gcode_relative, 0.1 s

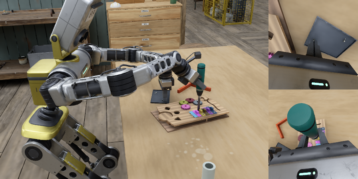R 624 -3 162, 62 35 -70, 50 -87 0, 33. L 472 143 15, 1 -1 -100, -16 99 -1, 2. Base. Camera 447 -1137 691, -9 90 -43, 100 8 -4

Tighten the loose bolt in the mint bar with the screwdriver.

T1 G91 G1 X0.0 Y0.0 Z0.0 A0.0 B0.0 C0.0 S1.4
T2 G91 G1 X-0.1 Y0.1 Z2.0 A0.0 B0.0 C0.0 S0.0
